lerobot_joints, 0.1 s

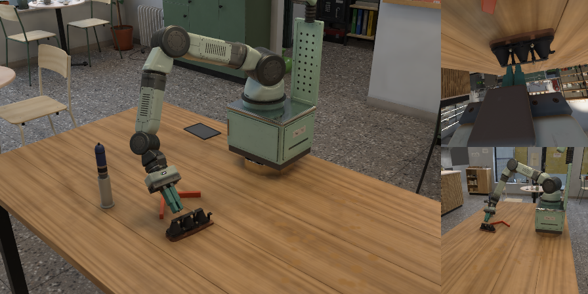R joints 23 64 20 96 53 38 38, 516 57 80, 11 73 -67, -99 16 0, 6. Camera 1294 986 883, -65 -62 -45, -69 73 -1
{"j1.pos": 23.0, "j2.pos": 64.3, "j3.pos": 19.6, "j4.pos": 96.0, "j5.pos": 52.9, "j6.pos": 38.3, "j7.pos": 38.3, "grip.pos": 6}

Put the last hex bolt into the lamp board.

{"j1.pos": 22.6, "j2.pos": 65.0, "j3.pos": 19.8, "j4.pos": 95.7, "j5.pos": 53.2, "j6.pos": 37.6, "j7.pos": 38.0, "grip.pos": 0}
